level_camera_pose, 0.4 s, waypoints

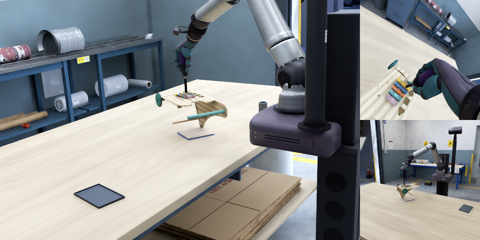R -5 340 1918, -1 100 -1, -58 0 81, 26, tips 15 25 124, 22 65 125, 4 66 125, -13 59 122, -28 61 109. Base. Camera 622, -2 28 96, 100 6 0
R499585729499600499442500581026t500500500i500500500m500500500r500500500l500500500 B500500500

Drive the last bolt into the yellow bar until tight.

R499586730499600499442500581011t504536486i498479492m501489496
